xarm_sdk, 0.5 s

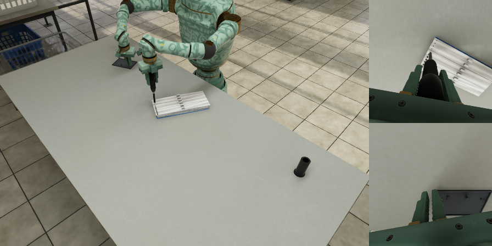R 529 -231 61, -14 -9 -99, 64 -77 -2, 8. L 644 185 187, 0 0 -100, -97 23 0, 34. Base. Camera 1275 1115 965, -48 -53 -70, -73 68 -1
right.set_servo_cartesian([528.6, -231.4, 60.9, -178.9, 9.3, 39.9])
right.set_gripper_position(59)
left.set_servo_cartesian([644.4, 184.6, 187.0, -179.8, 0.1, -103.2])
left.set_gripper_position(266)
base.move(0.0, 0.0, 0.0)

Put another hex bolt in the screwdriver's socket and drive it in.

right.set_servo_cartesian([504.5, -291.7, 42.4, -179.5, 33.9, 19.4])
right.set_gripper_position(68)
left.set_servo_cartesian([644.4, 183.8, 185.3, -179.7, 0.1, -103.2])
left.set_gripper_position(188)
base.move(0.0, -0.1, 0.0)
